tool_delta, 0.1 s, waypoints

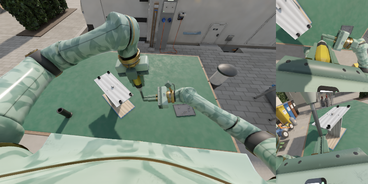R 40 456 251, -94 34 9, 9 0 100, 2. L 1 320 255, 21 98 -1, 98 -21 -8, 33. Base. Head 5 57. Camera 676, 0 84 55, 100 0 0

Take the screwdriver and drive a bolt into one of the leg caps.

R502501500500501500498 L499500503500500500467 B500500500 E502500
